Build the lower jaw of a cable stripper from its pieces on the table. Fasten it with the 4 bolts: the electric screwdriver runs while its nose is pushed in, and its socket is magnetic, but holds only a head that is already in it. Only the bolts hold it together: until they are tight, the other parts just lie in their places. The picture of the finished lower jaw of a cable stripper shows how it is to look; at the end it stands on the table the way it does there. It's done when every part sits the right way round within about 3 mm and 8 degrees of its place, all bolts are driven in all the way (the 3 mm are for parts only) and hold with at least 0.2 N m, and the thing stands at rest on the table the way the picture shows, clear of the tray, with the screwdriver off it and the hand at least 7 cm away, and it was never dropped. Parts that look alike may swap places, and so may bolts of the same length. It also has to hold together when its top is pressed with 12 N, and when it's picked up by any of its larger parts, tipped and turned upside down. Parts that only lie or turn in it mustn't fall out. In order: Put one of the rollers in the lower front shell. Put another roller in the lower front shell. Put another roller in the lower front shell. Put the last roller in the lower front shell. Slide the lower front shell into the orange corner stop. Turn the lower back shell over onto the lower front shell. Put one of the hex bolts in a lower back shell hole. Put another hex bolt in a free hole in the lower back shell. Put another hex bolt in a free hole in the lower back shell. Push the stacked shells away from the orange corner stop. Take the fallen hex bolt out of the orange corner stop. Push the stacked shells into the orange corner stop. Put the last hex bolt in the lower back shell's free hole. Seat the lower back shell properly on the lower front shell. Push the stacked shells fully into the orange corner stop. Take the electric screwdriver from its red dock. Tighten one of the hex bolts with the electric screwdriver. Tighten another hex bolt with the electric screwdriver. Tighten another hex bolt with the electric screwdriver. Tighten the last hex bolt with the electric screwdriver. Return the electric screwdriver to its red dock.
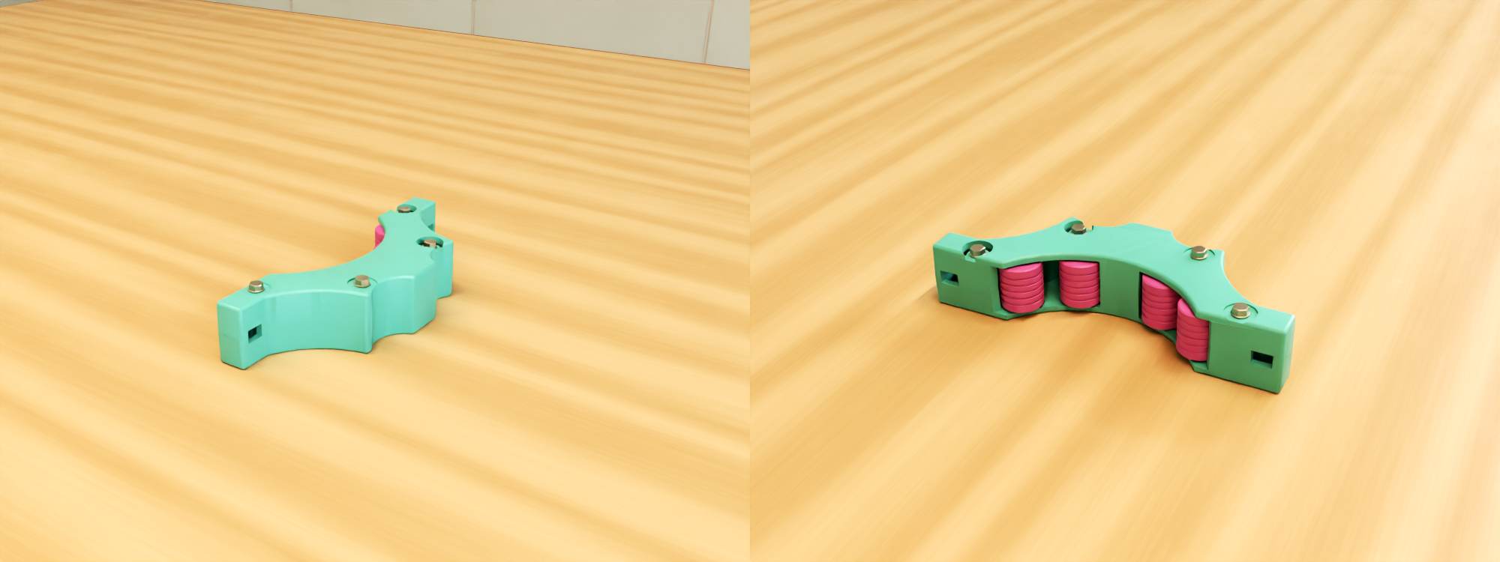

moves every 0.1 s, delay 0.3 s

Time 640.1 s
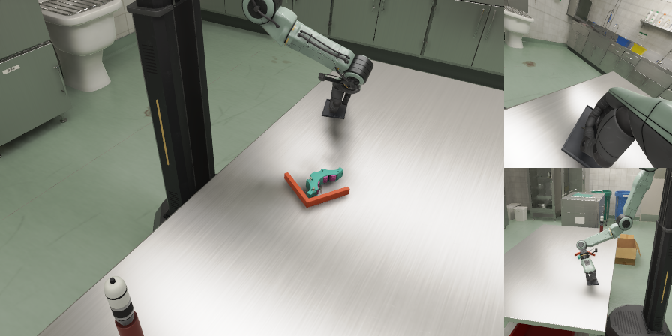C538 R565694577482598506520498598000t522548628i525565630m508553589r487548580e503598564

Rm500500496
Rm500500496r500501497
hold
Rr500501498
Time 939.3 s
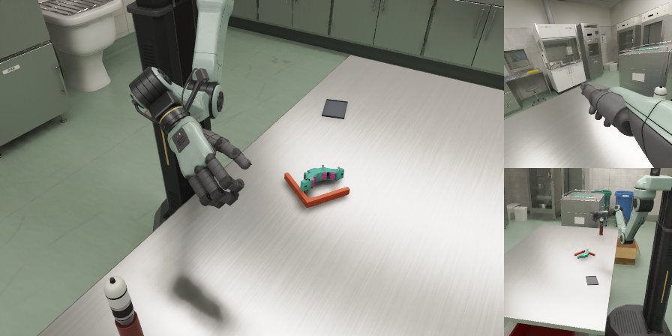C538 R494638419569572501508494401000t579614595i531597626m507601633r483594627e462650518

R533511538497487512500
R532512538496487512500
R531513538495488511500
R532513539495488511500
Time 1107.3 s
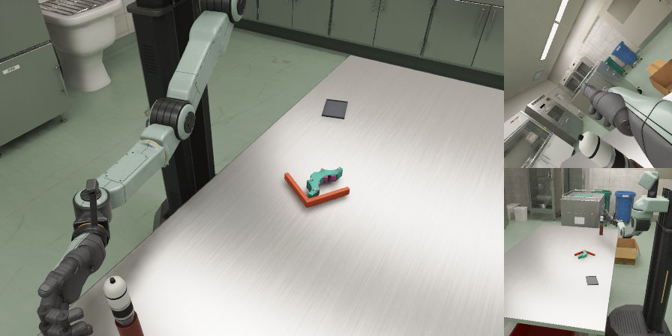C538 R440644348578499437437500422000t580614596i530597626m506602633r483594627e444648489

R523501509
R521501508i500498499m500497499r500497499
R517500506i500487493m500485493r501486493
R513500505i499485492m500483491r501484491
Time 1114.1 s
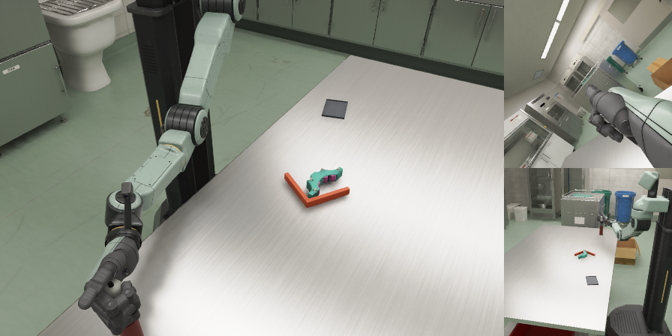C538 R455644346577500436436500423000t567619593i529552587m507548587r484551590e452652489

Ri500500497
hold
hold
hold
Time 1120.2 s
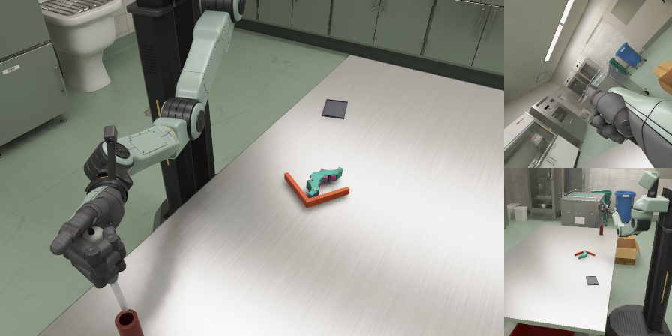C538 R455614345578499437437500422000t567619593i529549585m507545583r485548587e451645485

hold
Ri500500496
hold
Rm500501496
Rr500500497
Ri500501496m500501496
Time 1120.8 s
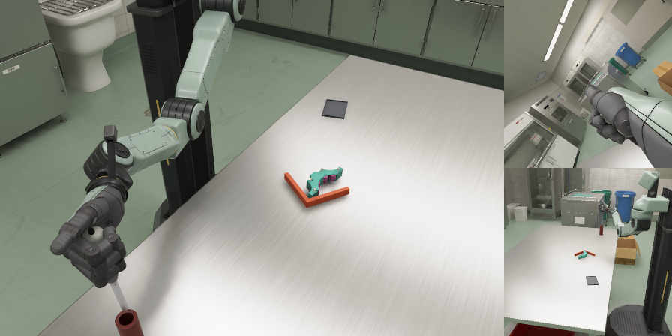C538 R455614346578499437437501422000t567619593i529549585m507545583r485548587e451645485

hold
Rm500501496r500500497
hold
hold
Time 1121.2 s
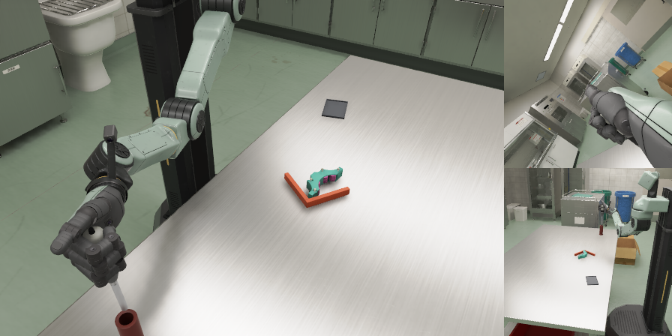C538 R455614346578499437437501422000t567619593i529548584m507544583r485547587e451645485

Rm500501496r500500497
Ri500501496
hold
Rm500501495r500500496
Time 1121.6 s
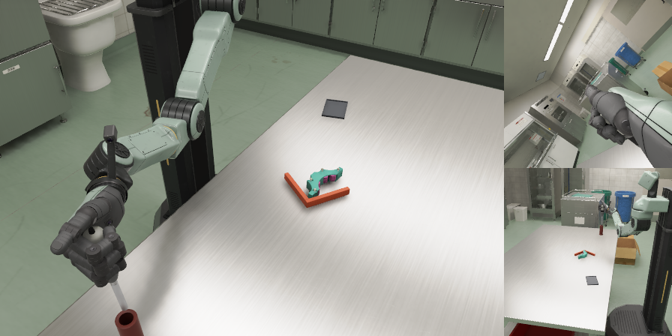C538 R455614346578499437437501422000t567619593i529548584m507544583r485547587e451645485

hold
hold
Ri500501496
hold
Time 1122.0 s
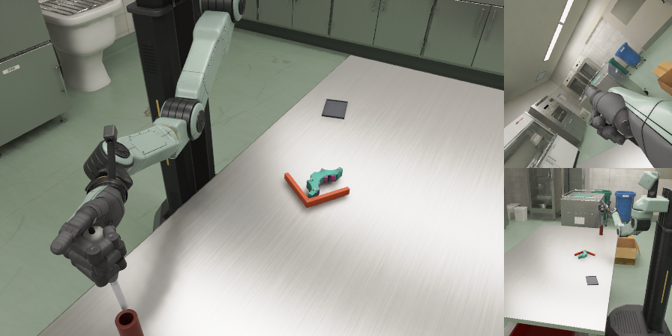C538 R455614346578499437437501422000t567619593i529548584m507543582r485546586e451645485

hold
hold
hold
hold
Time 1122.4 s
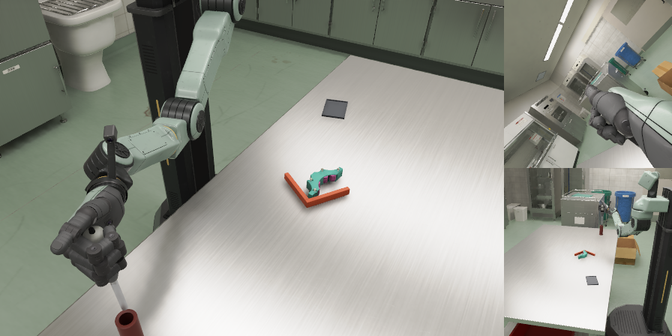C538 R455614346578499437437501422000t567619593i529547583m507543582r485546586e451645485

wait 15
R500498500
R500494500
R500487501e500490499
R500480501e500482500
R500474501e500475500
R500471501e500471500
R500468500e500467501
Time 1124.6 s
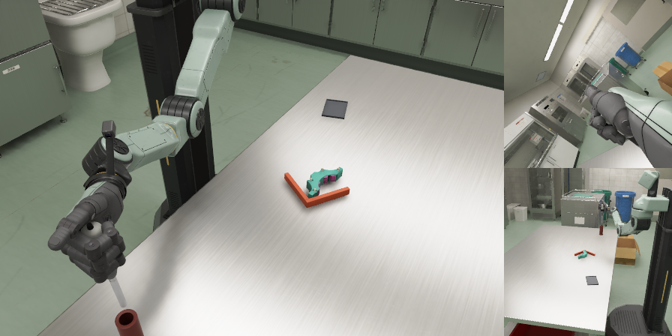C538 R455609345578499437437501422000t567619593i529547583m507543582r485546586e451641484

R500468501e500465501
R500469501e501464503
R500472501e501465503
R501477501e502468504
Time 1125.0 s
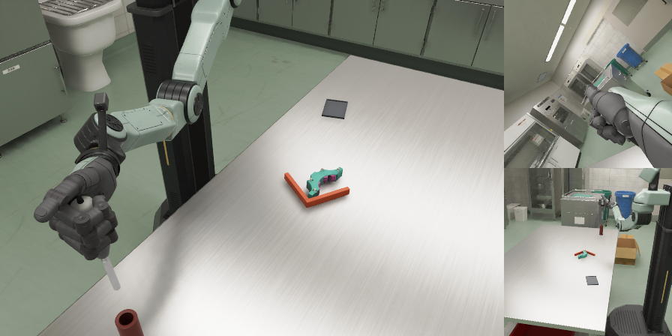C538 R455595345578499437437501422000t567619593i529547583m507543582r485546586e450629484

R501483501e502474505
R501490501e502481505
Re501490504
R500500501
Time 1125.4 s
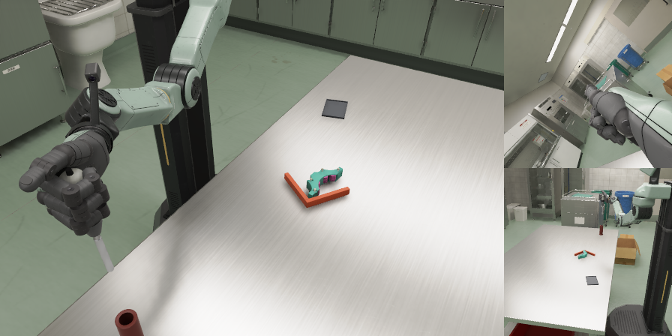C538 R455585345578499437437501422000t567619593i529547583m507543582r485546586e450619484

hold
hold
hold
hold
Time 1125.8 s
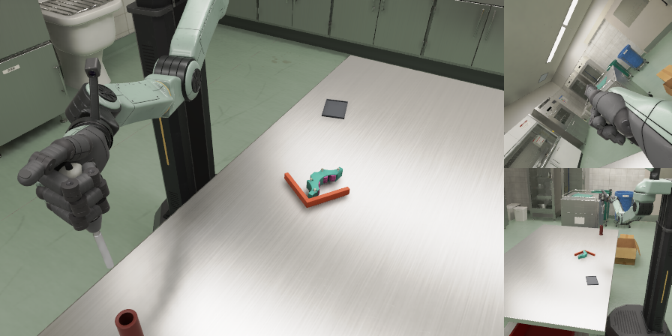C538 R455585345578499437437501422000t567619593i529547583m507543582r485546586e451616484

hold
R503499505500499501500
R507501510500498501500
R513505518501495502500
R521508526501493502500
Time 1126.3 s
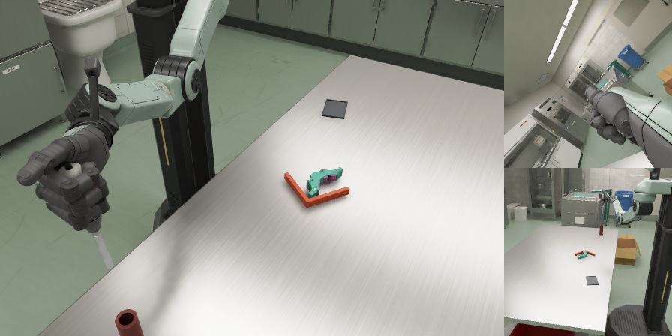C538 R456584346578499437437500422000t567619593i529547583m507543582r485546586e451617485

R526510533501491502500
R529512536501490503500
R529512538500489503500
R528512539500488502500
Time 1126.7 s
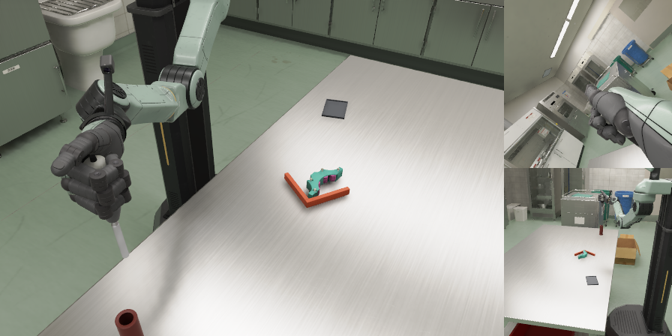C538 R464588357583502444444500417000t567619593i529547583m507543582r485546586e453627490

R528512540501488503500
R529512540501489503500
R530513540500489503500
R531513539500488503500
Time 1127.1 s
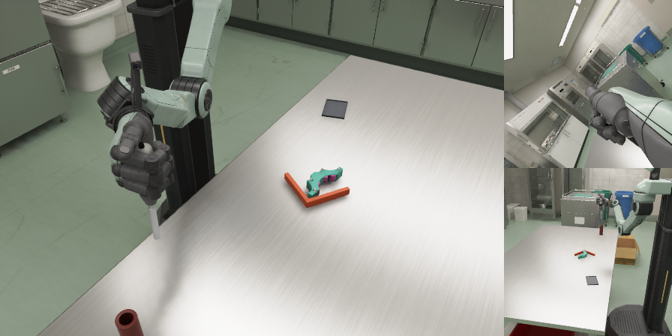C538 R476594374590505457457499410000t567619593i529547583m507543582r485546586e456639499

R531513539500488503500
R531513538500488503500
R531513539500488503500
R530512540500488503500
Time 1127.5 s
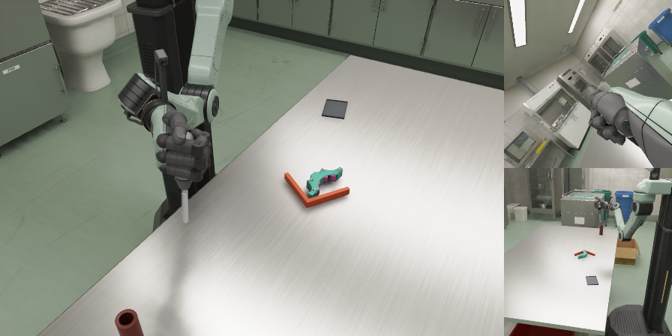C538 R490600392595508471471497404000t567619593i529547583m507543582r485546586e459649508

R530512540500488503500
R531511539500488503500
R531512538500489503500
R532512538499489503500
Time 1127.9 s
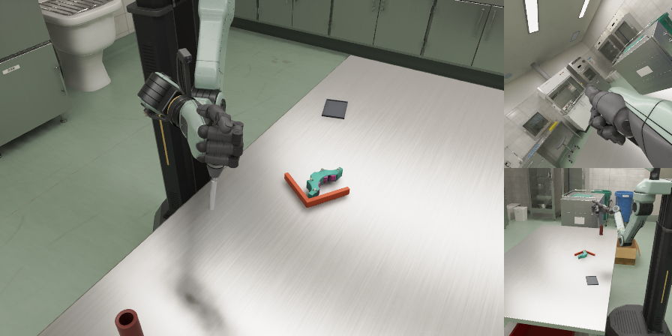C538 R503606410598511486487496401000t567619593i529547583m506543582r485546586e463656517

R532513539499489503500
R532513539499488503500
R532513538499488503500
R531514539499489503500
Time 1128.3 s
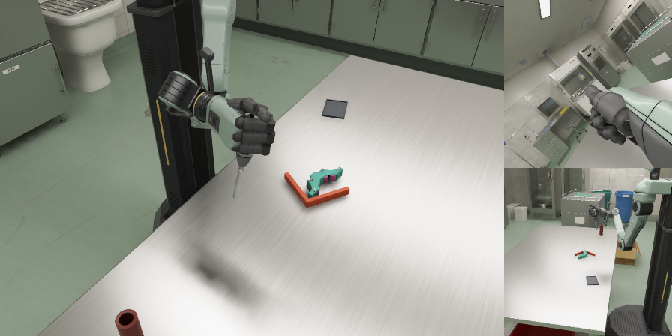C538 R517612428599515501502495400000t567619593i529547583m506543582r485546586e468661526

R531515539499489502500
R532515540499489502500
R531513540499489503500
R530512540499489503500
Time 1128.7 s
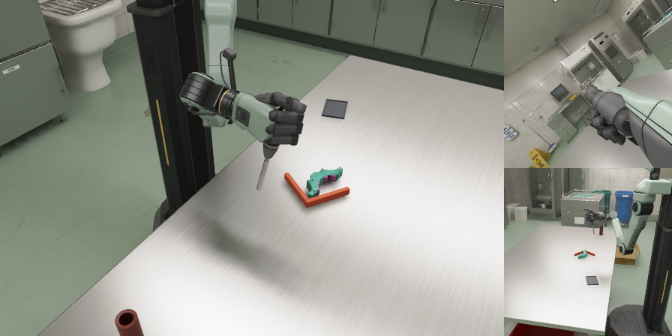C538 R530619445597518517518494402000t567619593i529547583m506543582r485546586e472666535

R530512540499489503500
R531513540498490503500
R531513539498490502500
R531513538498489502500i500501496
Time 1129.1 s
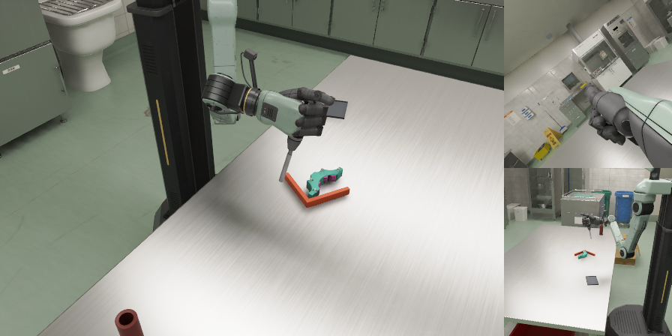C538 R544625464593521531533494406000t567619593i529547583m506543582r485546586e475669544

R531513538498489502500
R531513538498490502500
R531512538498490502500
R531511538498490502500
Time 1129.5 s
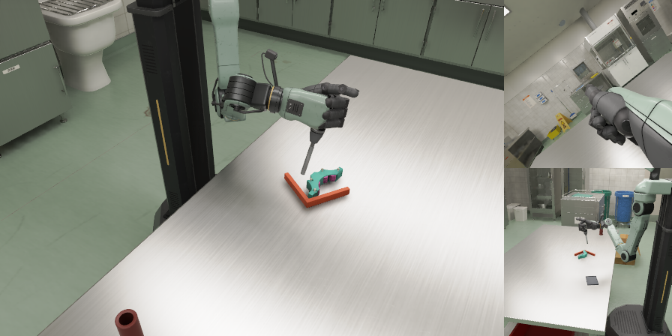C538 R557631481586524544547492412000t567619593i529547583m506543581r485546586e478671553

R530512536498490502500
R529513535498491502500
R524512529498493502500
R517510521498495502500
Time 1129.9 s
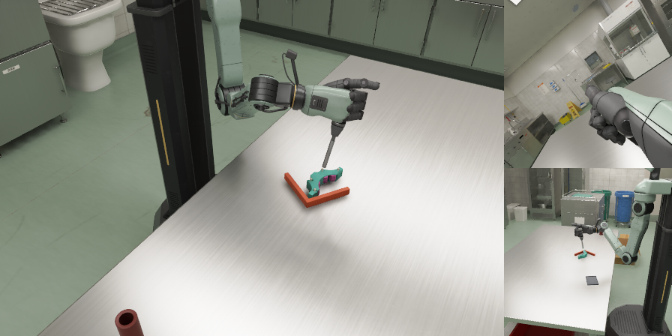C538 R571636499578527556560491421000t567619593i529547583m506543581r485546586e479672559

R509507512499497501500m500501495
R503505506
hold
Ri500501496
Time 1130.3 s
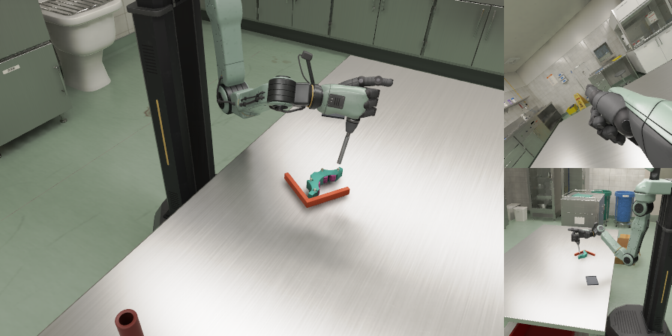C538 R578641509573529562567491426000t567619593i529547583m506543581r485546585e480672562

R500499500498500501500
Rr500500496
hold
hold
